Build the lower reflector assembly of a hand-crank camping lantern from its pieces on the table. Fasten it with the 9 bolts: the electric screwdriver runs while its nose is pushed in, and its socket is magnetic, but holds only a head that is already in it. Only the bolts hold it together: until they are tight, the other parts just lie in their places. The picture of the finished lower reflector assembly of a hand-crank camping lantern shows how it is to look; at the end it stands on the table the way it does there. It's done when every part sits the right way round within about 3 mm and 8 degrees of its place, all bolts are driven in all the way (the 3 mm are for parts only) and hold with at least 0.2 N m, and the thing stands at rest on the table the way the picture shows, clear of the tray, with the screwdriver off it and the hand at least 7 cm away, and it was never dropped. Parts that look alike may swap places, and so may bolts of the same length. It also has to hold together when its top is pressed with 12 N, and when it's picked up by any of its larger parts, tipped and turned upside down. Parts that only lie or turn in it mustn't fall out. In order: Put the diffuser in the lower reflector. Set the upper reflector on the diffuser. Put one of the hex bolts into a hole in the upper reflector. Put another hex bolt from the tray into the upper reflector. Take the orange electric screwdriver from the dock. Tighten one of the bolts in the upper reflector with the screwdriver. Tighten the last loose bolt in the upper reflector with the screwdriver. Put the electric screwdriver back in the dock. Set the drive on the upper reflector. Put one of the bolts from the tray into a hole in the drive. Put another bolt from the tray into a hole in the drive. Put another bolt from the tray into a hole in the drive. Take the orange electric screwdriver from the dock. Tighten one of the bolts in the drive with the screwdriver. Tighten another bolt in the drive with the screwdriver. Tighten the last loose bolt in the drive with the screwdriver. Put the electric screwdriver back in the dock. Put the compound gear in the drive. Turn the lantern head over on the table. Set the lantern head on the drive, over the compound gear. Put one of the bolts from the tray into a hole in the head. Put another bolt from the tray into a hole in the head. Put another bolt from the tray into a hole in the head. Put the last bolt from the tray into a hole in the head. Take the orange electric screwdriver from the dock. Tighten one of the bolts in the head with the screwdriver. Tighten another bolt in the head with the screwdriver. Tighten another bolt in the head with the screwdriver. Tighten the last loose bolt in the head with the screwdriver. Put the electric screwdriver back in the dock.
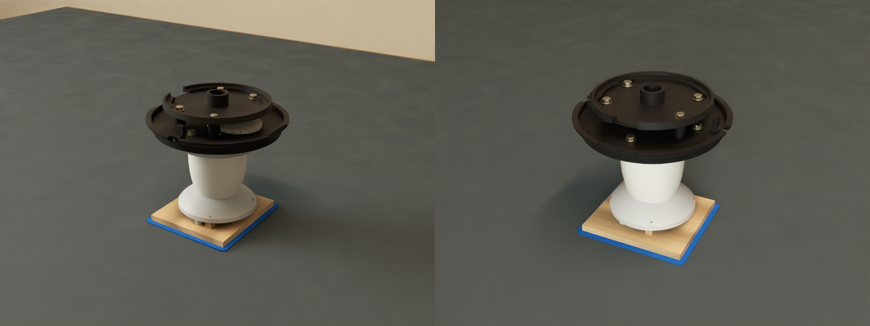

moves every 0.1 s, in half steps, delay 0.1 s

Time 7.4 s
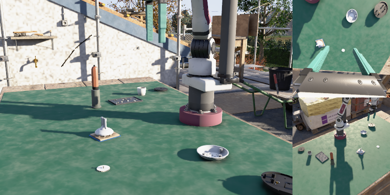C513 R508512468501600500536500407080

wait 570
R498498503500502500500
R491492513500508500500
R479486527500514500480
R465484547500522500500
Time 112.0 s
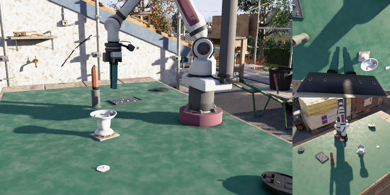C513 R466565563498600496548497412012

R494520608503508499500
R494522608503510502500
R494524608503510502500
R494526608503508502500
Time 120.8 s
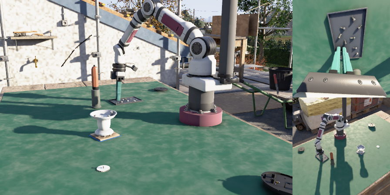C513 R463594627494600498531500405006

R498474489497508501500
R500460476492516502500
R500450454486526500500
R502446431480532498500
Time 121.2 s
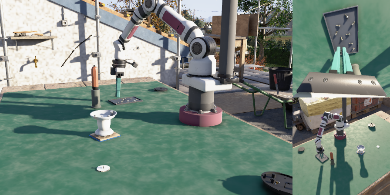C513 R463587622492600494520496402006

R502448412473536493500
R502456402470538491500
R501464393466536489500
R500468391466534486500
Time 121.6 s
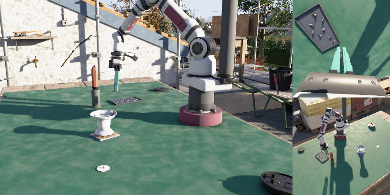C513 R463577602493597477493477403006

R502472387466532482500
R502474387468532480500
R503476386466530479500
R505478384465528476500
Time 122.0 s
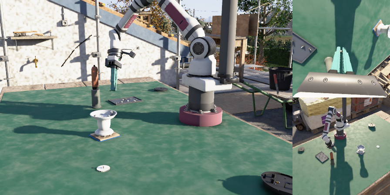C513 R463571579499590457467459415006

R503482386466526472500
R505484387467526467500
R505486387468524466500
R503486386469522464500
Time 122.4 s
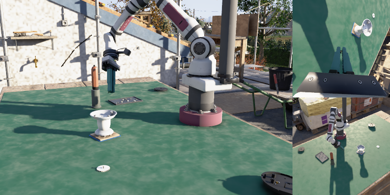C513 R464568555508578438443452433006

R505488387470520462500
R507492388471518458500
R507496388473516455500
R506498390474516453500
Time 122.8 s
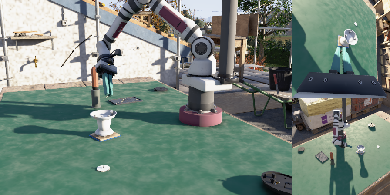C513 R465566531520560422422462451006

R504506391476516450500
R505514397477516445500
R504522413480514448500
R502528431485514455500
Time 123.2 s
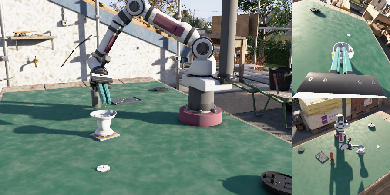C513 R466568510530537412408488463006

R501526457490510469500
R500522478494508481500
R500514490
hold
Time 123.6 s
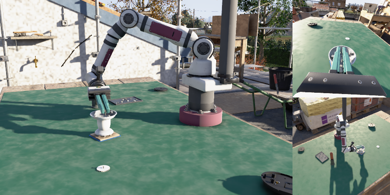C513 R466573504531527409405502469006

hold
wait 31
R500500500501500498500
R500500500503502499500
R498500499503504499500
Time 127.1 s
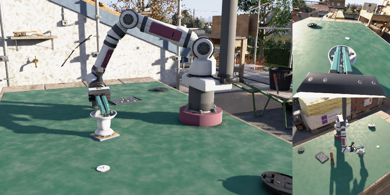C513 R466573504530528409405502469006

R498500499504504498500
hold
R500504500
hold
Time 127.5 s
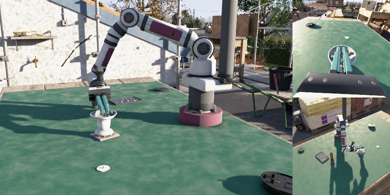C513 R466573504529530409404504471006

R500506500
R500506500
R500504500
R500502500
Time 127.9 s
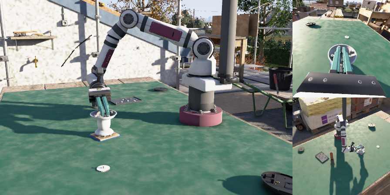C513 R466574504529530409404504471006

hold
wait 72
R500504500
R500504500500500500515
R500502500500500500504
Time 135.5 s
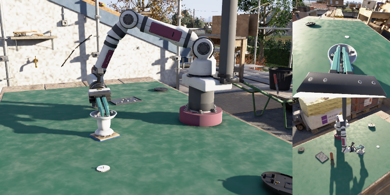C513 R466575504529530409404504471006

hold
hold
hold
hold
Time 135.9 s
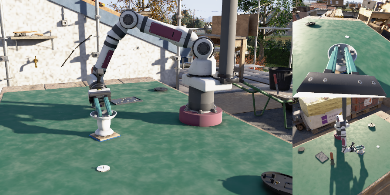C513 R466575504529530409404504471016

hold
hold
hold
R499496502
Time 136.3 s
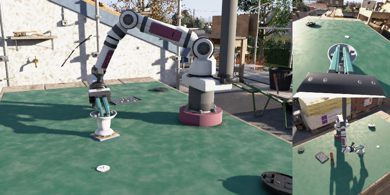C513 R466575504529530409404504471010

R501490503
R501480506
R506470512502500497500
R517462524509502494500
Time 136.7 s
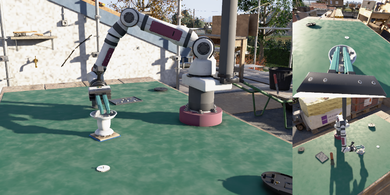C513 R466571505529530409404505471010

R528458541516506491504
R536460564522510486500
R541468582530512482500
R538482597537516482500
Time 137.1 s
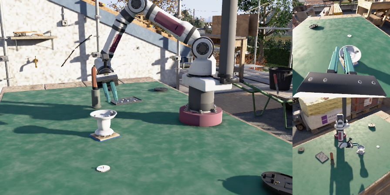C513 R473563518525542413403517481014

R532494605543518483497
R528502611545520485500
R523508615546520486507
R516512618550522488500
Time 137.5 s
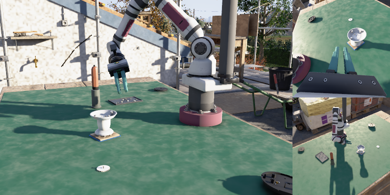C513 R479563541518564426405530503014

R509516621551522489500
R504520622550524491500
R501524622550526491500
R495526620547526491500
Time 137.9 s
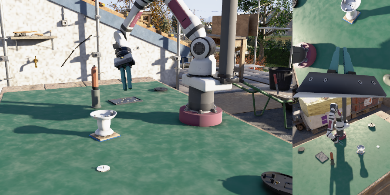C513 R481567566512585449410532531011

R490528620545524495500
R486530619542524495500
R482532618541524497500
R478536616537524499500
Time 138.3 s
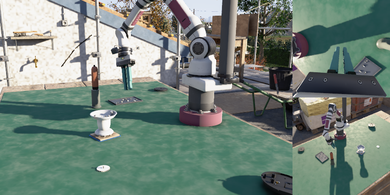C513 R478573591509596473419523555011

R476540612536524501500
R473544610533522501500
R467548604529518503500
R466552591527516504500
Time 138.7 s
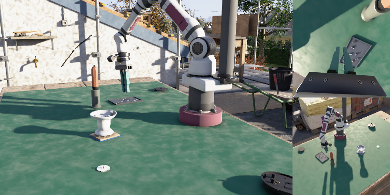C513 R473582613507599493429510570011

R468550575522512503500
R475542553515508503500
R482532534509504504500
R490520515
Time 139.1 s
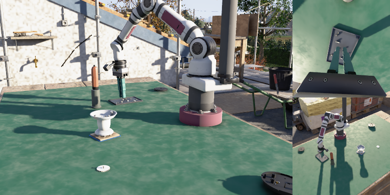C513 R468591625506600502434502575011

hold
R499502502
hold
hold
hold
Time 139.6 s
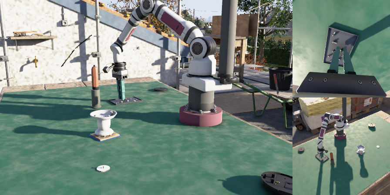C513 R468592626505600504434500575011

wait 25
R500502500
R500504500500502500500
R500506500
R500508500503502499500
R501508498
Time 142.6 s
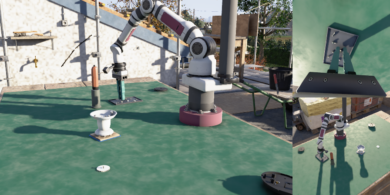C513 R468593626505600504435500576011

R501508498
hold
hold
R502502501500500500489
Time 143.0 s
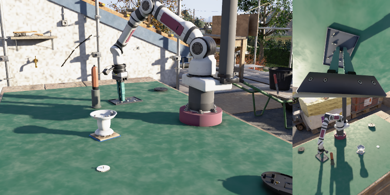C513 R468595626505600505435500576011

hold
hold
R499502502
hold
hold
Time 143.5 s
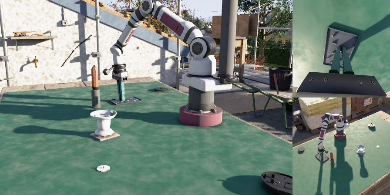C513 R468594626505600505435500576006

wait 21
R500500500
R501496498
R506484492498498499500
R513470477494496498500
R521458456489494498500
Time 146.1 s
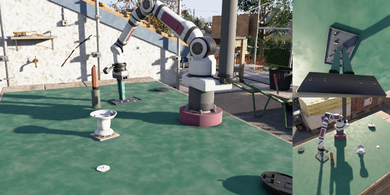C513 R469591624505600504434501575006

R529452433483488496500
R533450413476484496500
R530452399472480495500
R525458393466478496500
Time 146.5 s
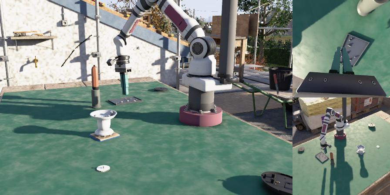C513 R475581607507599491426512567006

R521462388463476497500
R517464383461474500500
R513466383458472500500
R511470381454472503500
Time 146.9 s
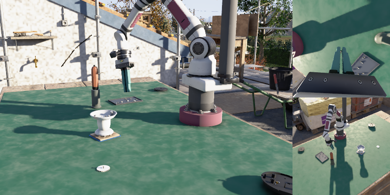C513 R479573583511594468416526547006

R505474380451474505500
R501476379449474506500
R496478378447474510500
R492482378446474511500
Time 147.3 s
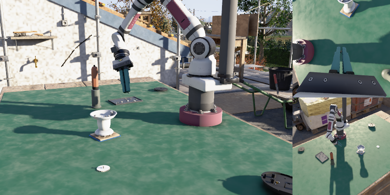C513 R479568558516579441407533519006

R485486381446476511500
R480490382447478514500
R475494385448480515500
R468502388451482518500
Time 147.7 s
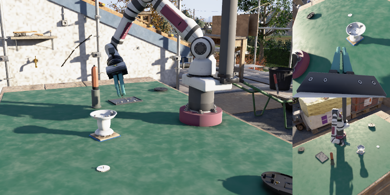C513 R475566533522555419404526491006

R462510393454484521500
R457516404458486522500
R455524421466490521500
R459528440474494516500
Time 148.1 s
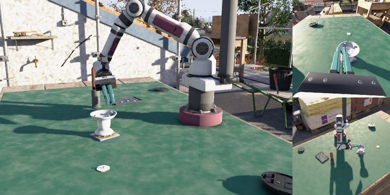C513 R466569513527533410404507474006

R471524465485500511500
R483516483493502507500
R492510494
R497504498499500502500
